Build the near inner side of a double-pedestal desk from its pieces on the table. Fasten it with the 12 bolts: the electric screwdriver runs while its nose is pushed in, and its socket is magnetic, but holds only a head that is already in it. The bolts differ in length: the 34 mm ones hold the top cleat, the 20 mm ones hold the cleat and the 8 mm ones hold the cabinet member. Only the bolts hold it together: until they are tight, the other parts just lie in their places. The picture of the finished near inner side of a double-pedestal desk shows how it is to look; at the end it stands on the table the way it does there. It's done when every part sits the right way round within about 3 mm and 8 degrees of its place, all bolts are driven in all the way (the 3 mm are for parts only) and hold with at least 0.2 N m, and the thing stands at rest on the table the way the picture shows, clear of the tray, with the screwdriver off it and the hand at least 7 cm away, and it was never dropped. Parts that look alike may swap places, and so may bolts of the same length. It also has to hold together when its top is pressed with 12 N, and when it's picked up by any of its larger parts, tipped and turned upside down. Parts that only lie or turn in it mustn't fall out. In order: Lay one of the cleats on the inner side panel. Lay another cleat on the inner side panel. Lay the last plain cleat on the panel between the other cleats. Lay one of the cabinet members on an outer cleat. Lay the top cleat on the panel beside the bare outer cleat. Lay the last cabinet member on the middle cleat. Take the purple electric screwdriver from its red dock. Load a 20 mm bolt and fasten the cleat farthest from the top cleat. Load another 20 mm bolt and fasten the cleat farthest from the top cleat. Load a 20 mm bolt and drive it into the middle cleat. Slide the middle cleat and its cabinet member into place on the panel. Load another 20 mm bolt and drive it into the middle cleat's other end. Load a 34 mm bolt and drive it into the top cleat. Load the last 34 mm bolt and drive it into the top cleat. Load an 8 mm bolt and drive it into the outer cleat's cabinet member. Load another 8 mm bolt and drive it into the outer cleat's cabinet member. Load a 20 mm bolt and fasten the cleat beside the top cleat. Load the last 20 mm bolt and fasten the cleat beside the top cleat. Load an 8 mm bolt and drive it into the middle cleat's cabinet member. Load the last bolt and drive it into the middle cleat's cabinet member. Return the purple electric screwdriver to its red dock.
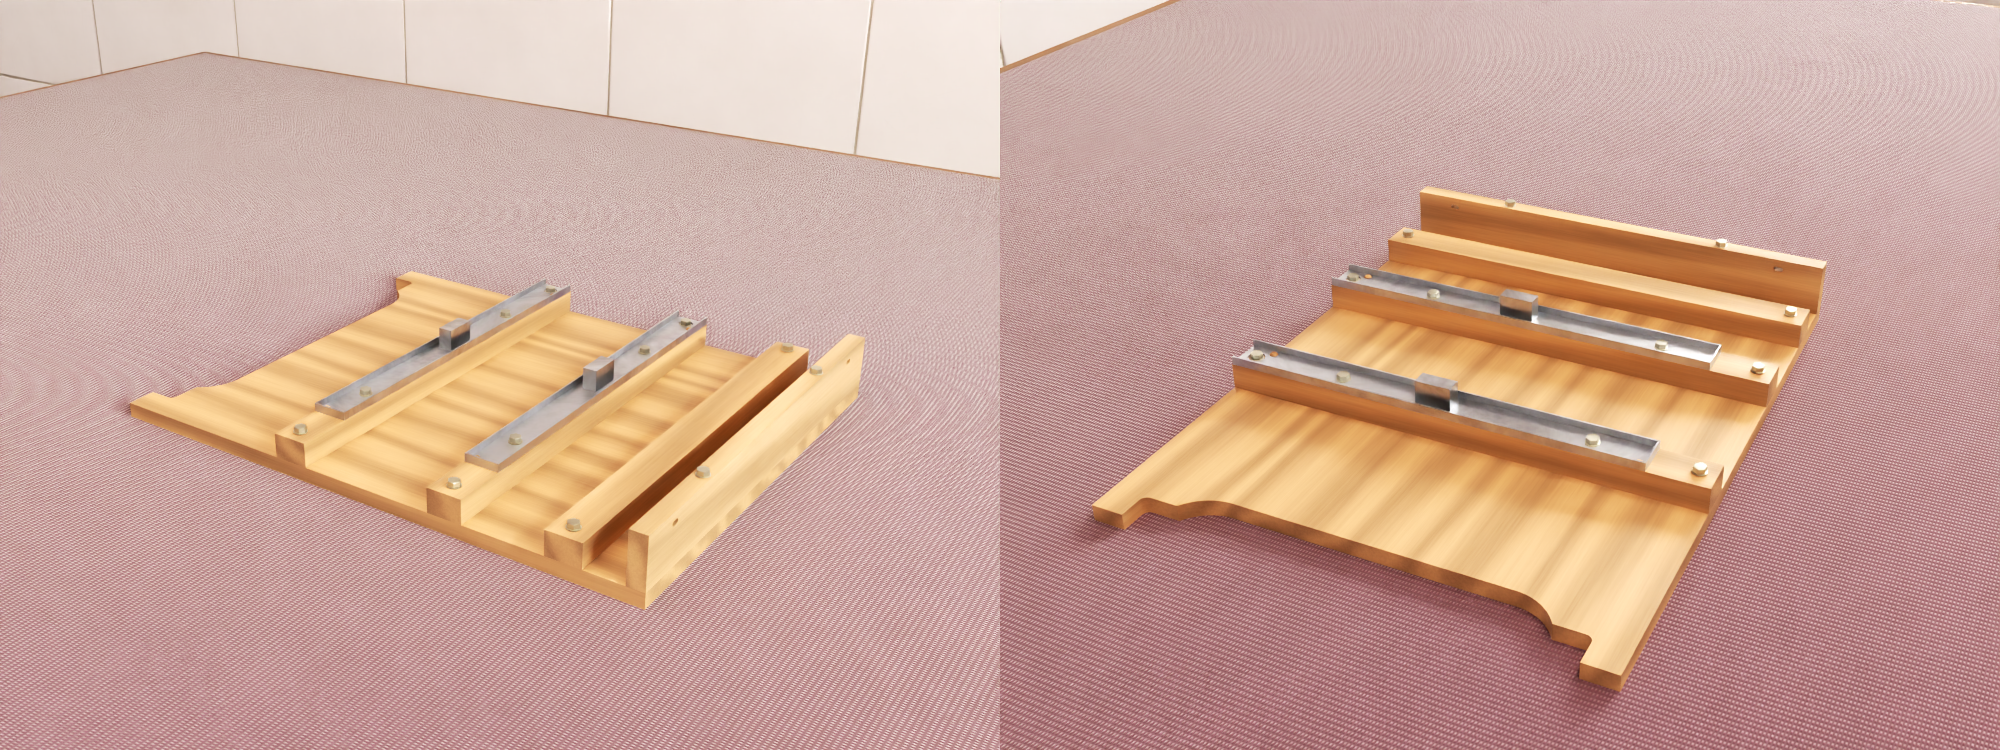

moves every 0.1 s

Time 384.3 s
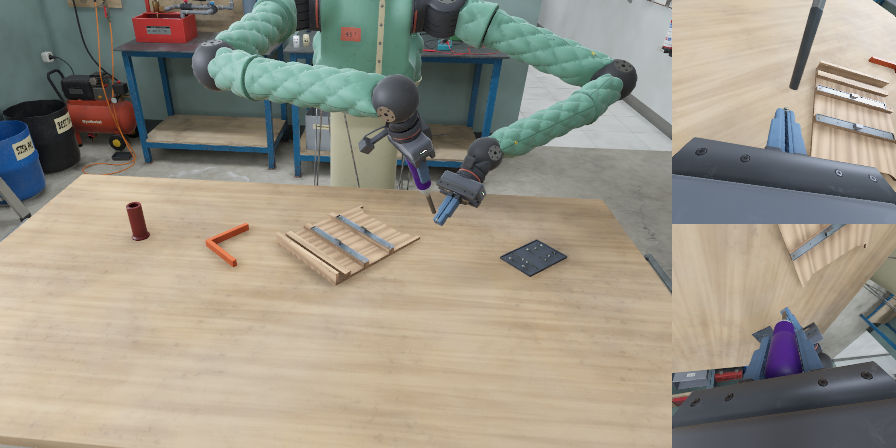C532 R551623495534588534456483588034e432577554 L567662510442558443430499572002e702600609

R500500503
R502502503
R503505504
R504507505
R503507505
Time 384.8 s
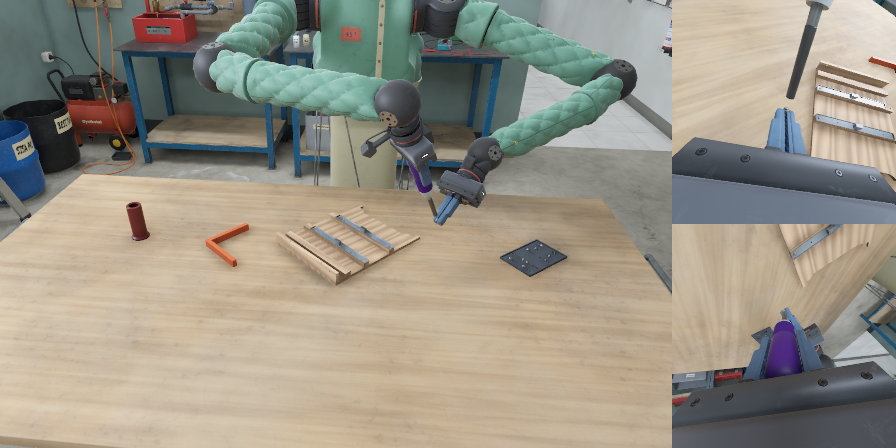C532 R553626496534588534456483588034e433579554 L567662510442558443430499572002e702600609

R502505504
R501504504
R501504504
R501503503 L499498502
R501502503
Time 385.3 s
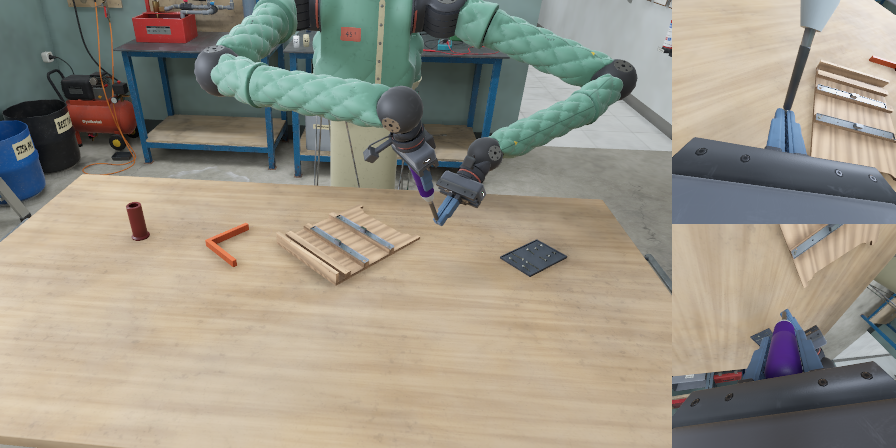C532 R554629497534588534456482588034e433581554 L567663510442558443430499572002e702600609

R501503503
R501503503
hold
hold
R500499502
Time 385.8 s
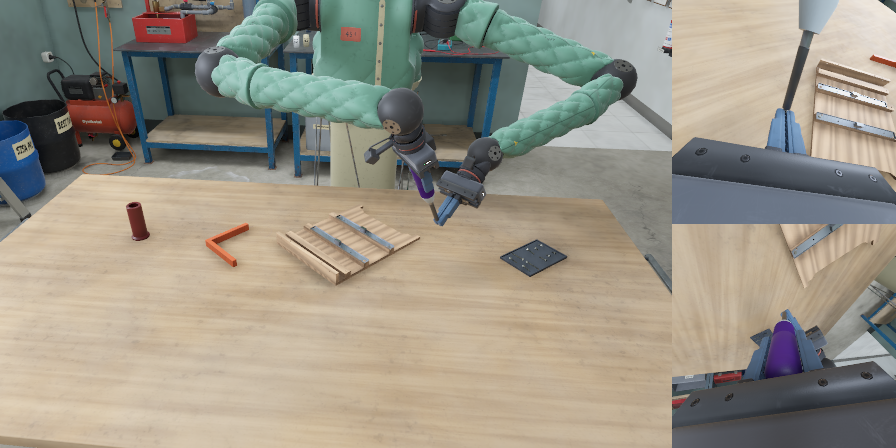C532 R554630497534588534456482588034e433581555 L567663510442559444430499572001e702600609

R499498502
R499497501
R499497501
hold
R499498502
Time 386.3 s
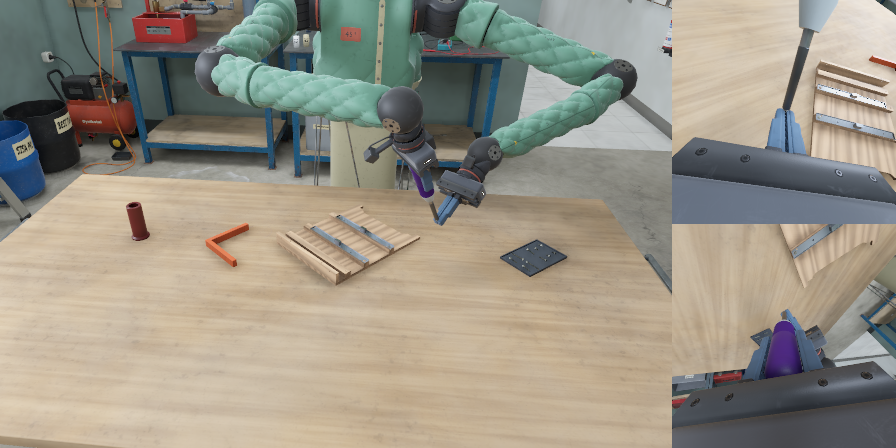C532 R554629497534588534456482588034e433581554 L567663510442558444430499572001e702600609

hold
hold
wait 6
R500499502
R500500502
R501502503
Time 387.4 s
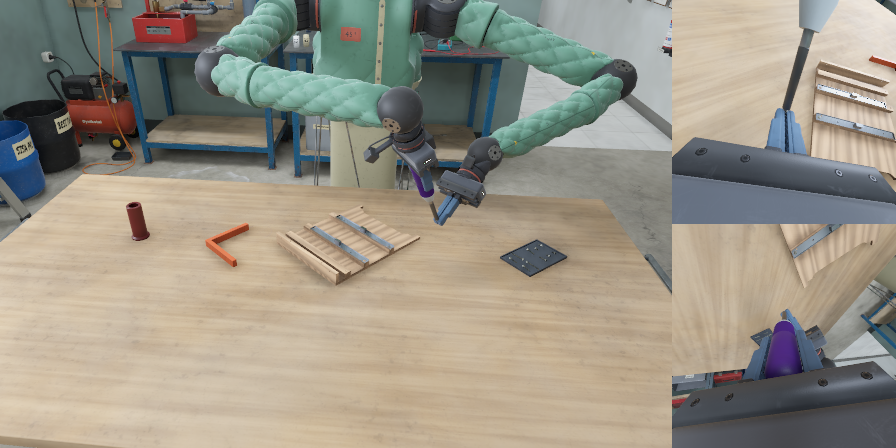C532 R554629497534588534456483588034e433581554 L567663510442558444430499572002e702600609

R501503503
R501503503
hold
hold
hold
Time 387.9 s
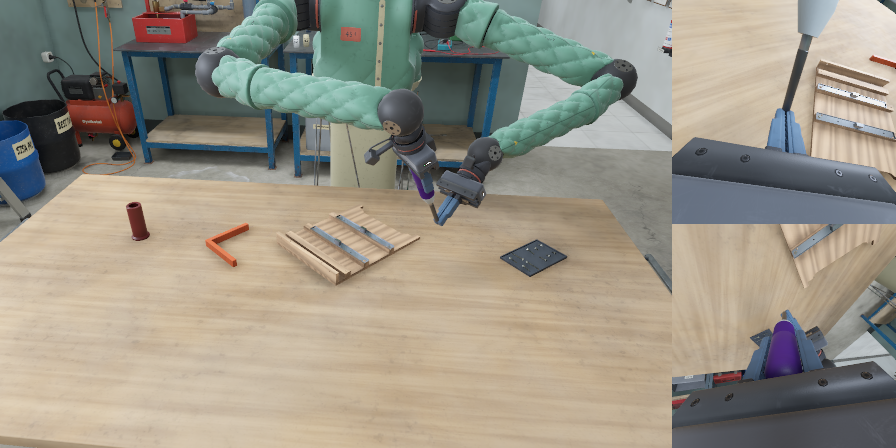C532 R554630497534588534456482588034e433581555 L567663510442559444430499572001e702600609

R500499502
R499498502
R499497501
R498496501
R498496501
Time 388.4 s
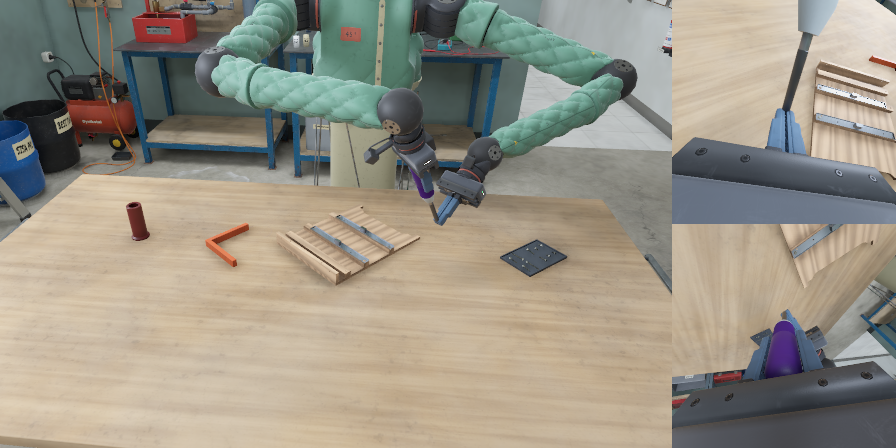C532 R554629497534588534456482588034e433581555 L567662510442558444430499572001e702600609

hold
hold
hold
hold
hold
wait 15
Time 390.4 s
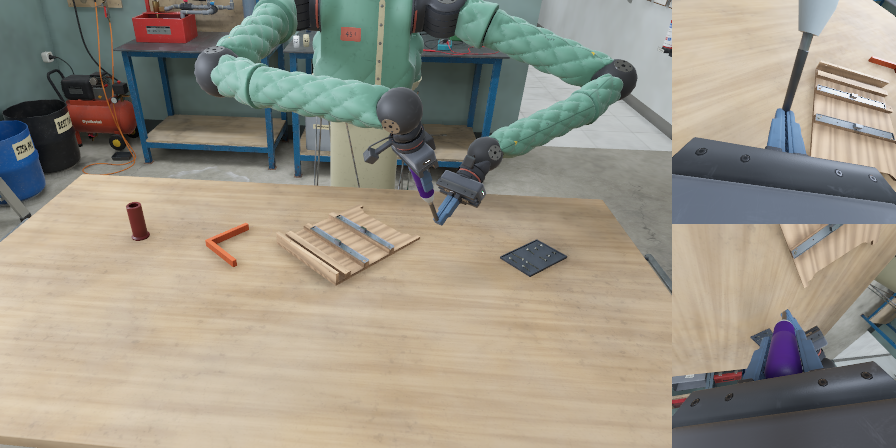C532 R554629497534588534456483588034e433581555 L567662510442558443430499572001e702600609

hold
hold
hold
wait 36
L499498501500500500514
L499499501500500500509
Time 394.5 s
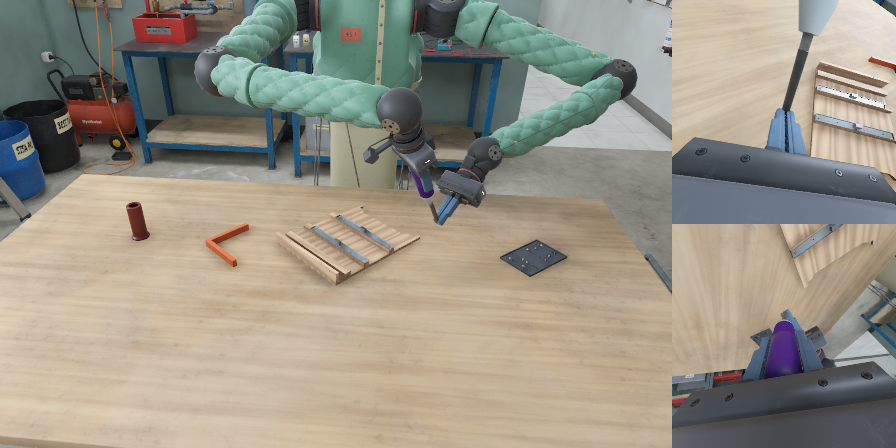C532 R554629497534588534456483588034e433581555 L567662510441558443430499572007e702600609

hold
hold
hold
hold
hold
R499497501 L500497503
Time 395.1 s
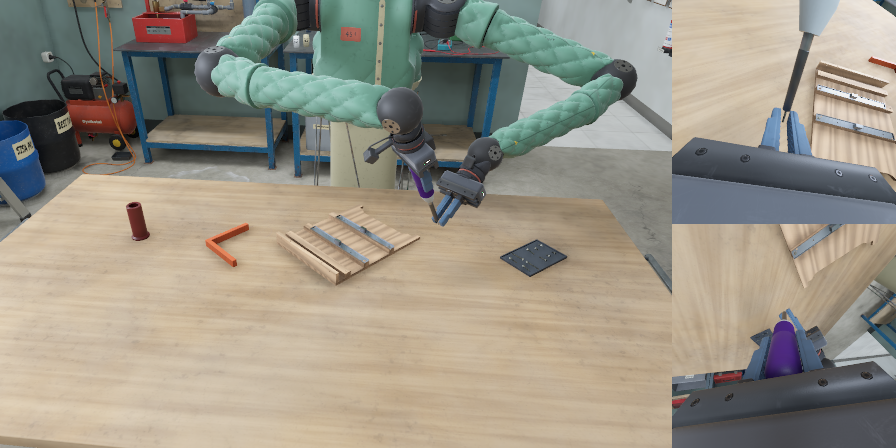C532 R554629497534588534456483588034e433581555 L567662510441558443430499572011e702600609

L502495506
R497496503 L507492508500499500500
R495495505499500500500 L513491510502498500500
R489495511498500501500 L520493510507496500500
R482496519497500503500 L529496509512492500500
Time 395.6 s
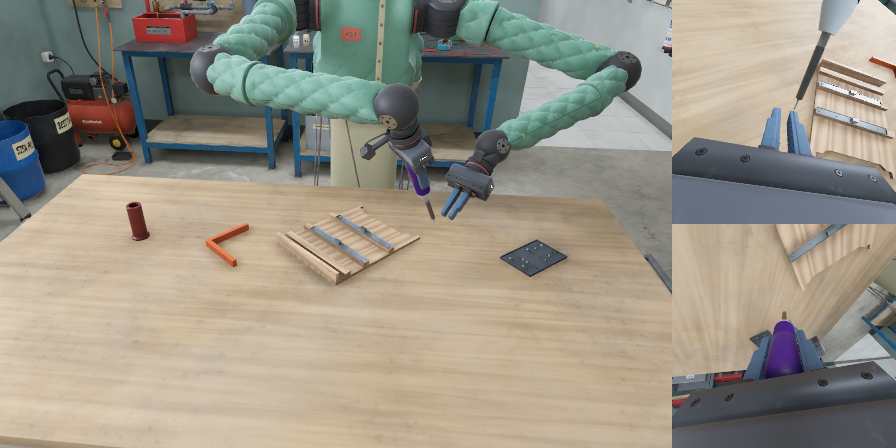C532 R551628500533589532456484588034e430580555 L574660514444562445427495568011e705596613

R474499528496500505500 L537501505518488500500
R468501537494500506500 L545508502523483499500
R464502542494500507500 L551511499527479498500
R462503544494500507500 L554513497528476497500
R464503545494499507500 L556512496528475496500
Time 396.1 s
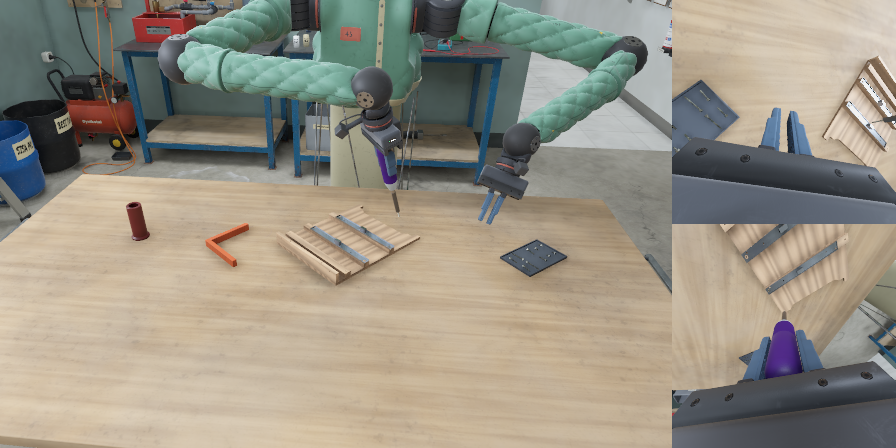C532 R536630518523595523458488590034e410576562 L597664514461582458410475536011e710587619

R465504546493499508500 L557512496527473495500
R464504546493500508500 L557514496525471493500
R464503545493500508500 L555518497524470491500e492501484
R464503544493500507500 L548520498521472490500
R463503545493500508500 L543523498518473489500
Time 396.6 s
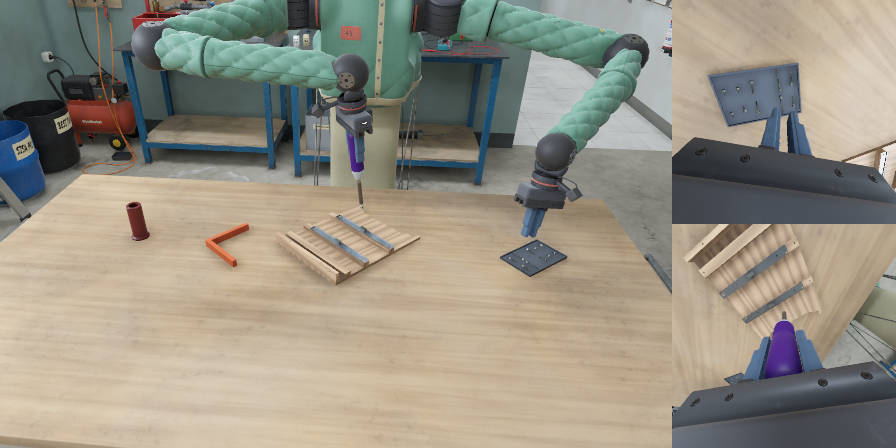C532 R515634543508599508459496591034e391570572 L628674511489599488405485472011e709585616

R465505543494500507500 L534525499514478490500
R470504537495499506500 L524524499510484492500
R475506531496500505500e485497511 L516521500506489494500
R482507522497500504500 L507516501503494497500e492509488
R489508513 L503510501
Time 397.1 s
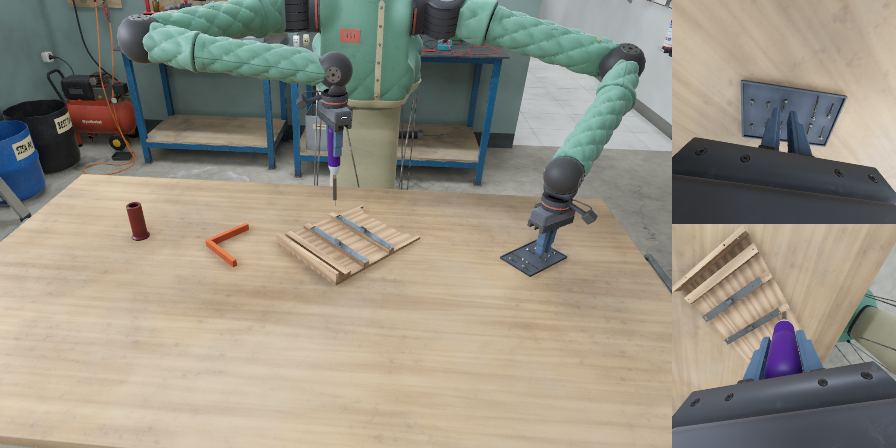C532 R503638558499600500459500591034e380568581 L637685511500600500413500451011e706590611

R495506506499500501500 L501503500
R497509503 L499505502500500499500
R499503501
R499501501
hold
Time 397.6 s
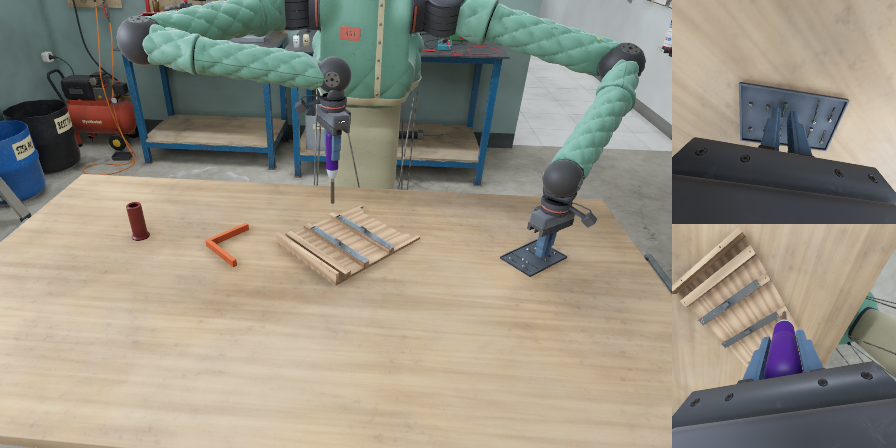C532 R502641559498600500459500591034e379569581 L637687511500600500413500451011e705590610

hold
hold
hold
hold
hold
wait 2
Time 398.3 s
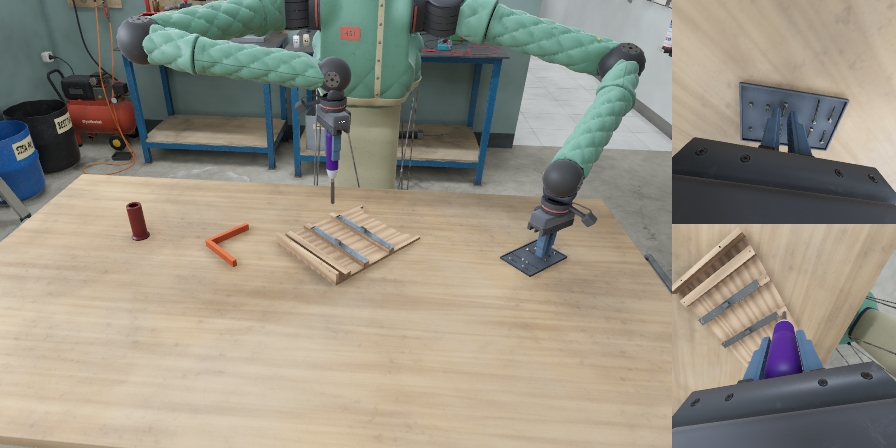C532 R502641559498600500459500591034e379569581 L637687511500600500413500451011e705590610

hold
hold
hold
hold
hold
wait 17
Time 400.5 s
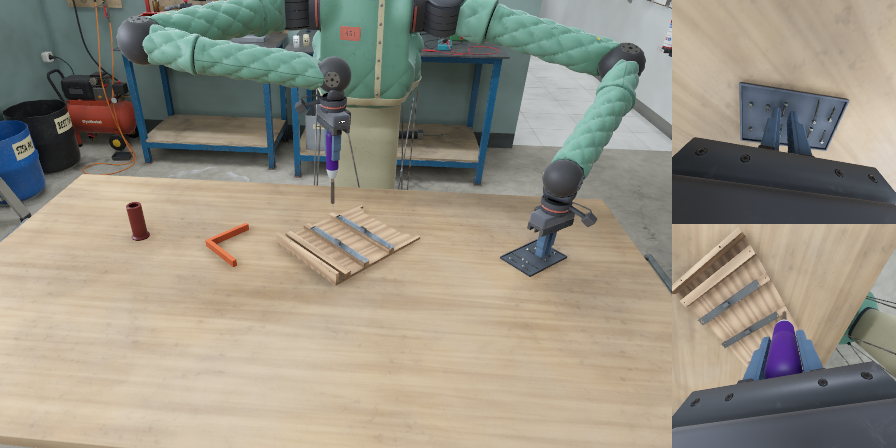C532 R502641559498600500459500591034e379569581 L638687511500600500413500451011e705590610

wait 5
R499500501
R499502501
R499504501
R500504501
R500502502
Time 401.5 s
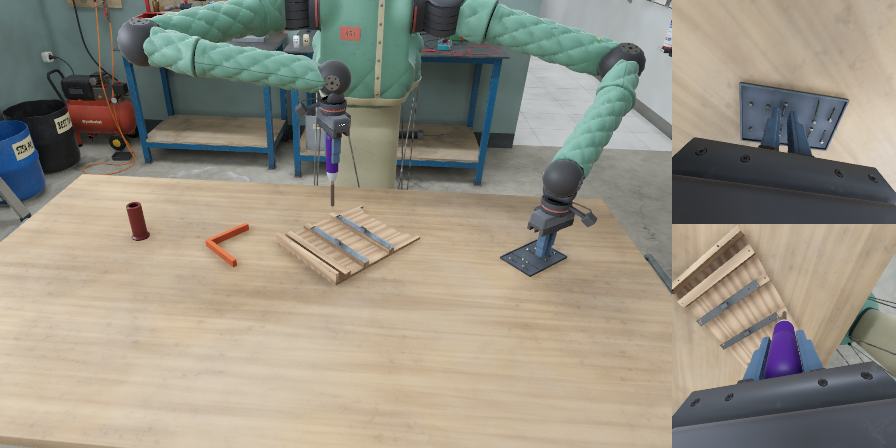C532 R502643559498600500459500591034e380571581 L638687511500600500413500451011e705590610

R499500502
hold
hold
hold
hold
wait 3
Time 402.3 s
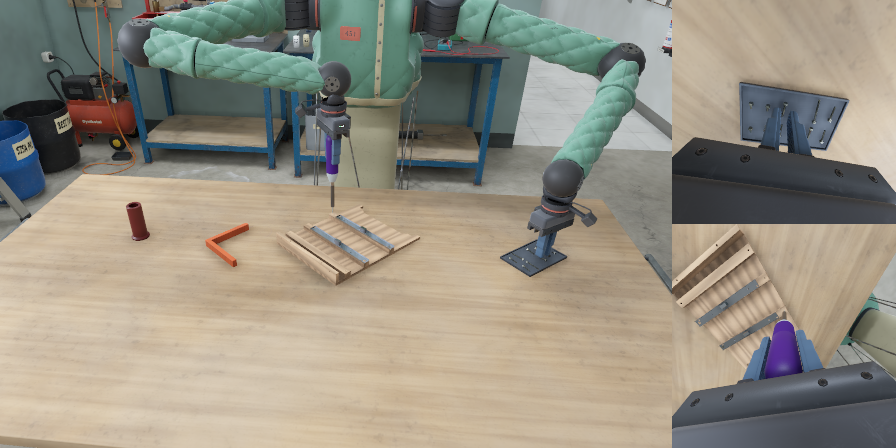C532 R502644559498600500459500591034e380571581 L638687511500600500413500451011e705590610

R500499501
R500502501
R499503501
R499501501
hold
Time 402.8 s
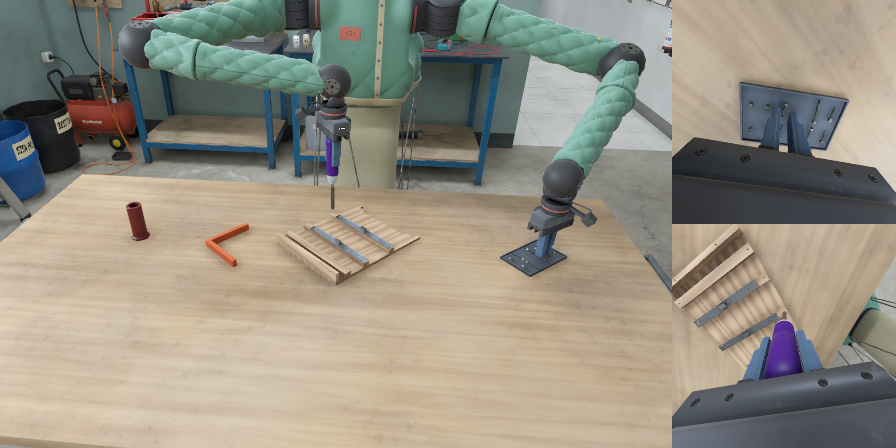C532 R502646559498600500459500591034e380572581 L638687511500600500413500451011e705590610

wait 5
R499499501
R499501501
R499503501
R499503501
R499503501
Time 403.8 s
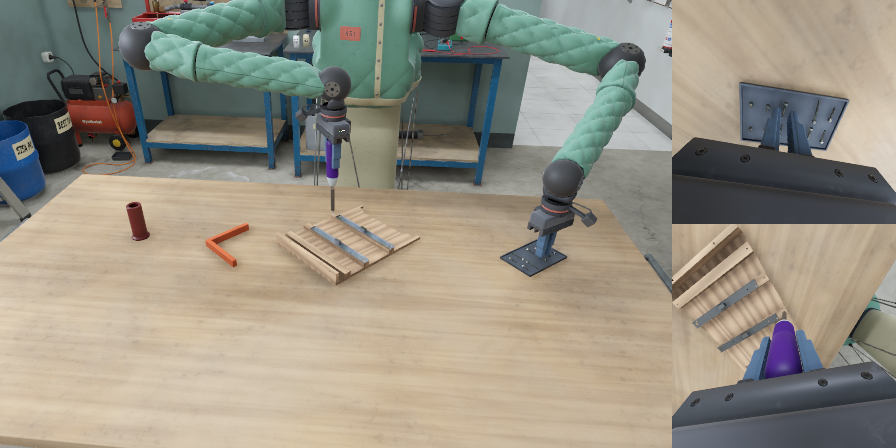C532 R502647559498600500459500591034e380573581 L638687511500600500413500451011e705590610

R500503501
R500504501
R499503502
R499504501
R499502501
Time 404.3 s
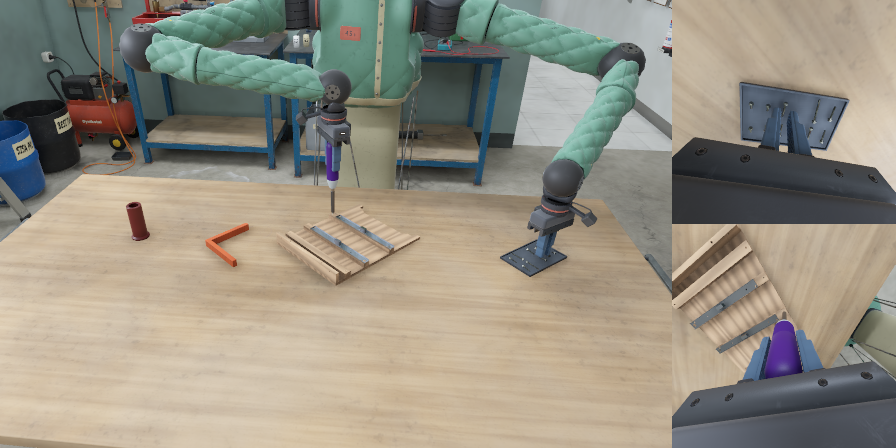C532 R502649559498600500459500591034e380574581 L638687511500600500413500451011e705590610

hold
hold
hold
hold
hold
